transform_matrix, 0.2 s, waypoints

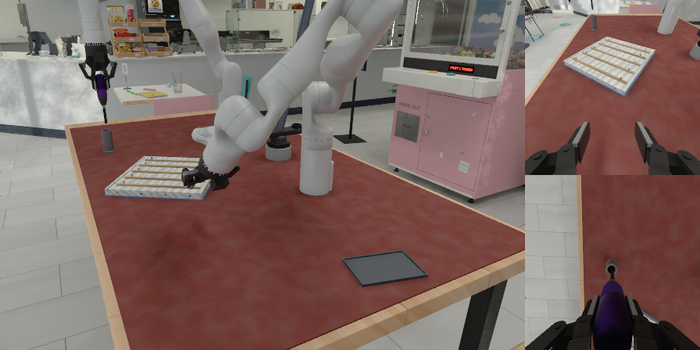R 567 -365 268, 1 0 -100, -100 -4 -1, 35. L 434 380 119, 0 -77 -64, -100 0 0, 60. Camera 730 1250 489, -44 -82 -36, -88 47 0
right matrix: 0.036 -0.999 0.006 0.567 -0.999 -0.036 0.001 -0.365 -0.001 -0.006 -1.000 0.268; gripper: 0.035
left matrix: 0.004 -1.000 0.002 0.434 -0.641 -0.004 -0.768 0.380 0.768 0.002 -0.641 0.119; gripper: 0.060

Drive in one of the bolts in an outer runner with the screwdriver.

right matrix: 0.185 -0.983 0.002 0.550 -0.983 -0.185 -0.002 -0.325 0.002 -0.001 -1.000 0.281; gripper: 0.000
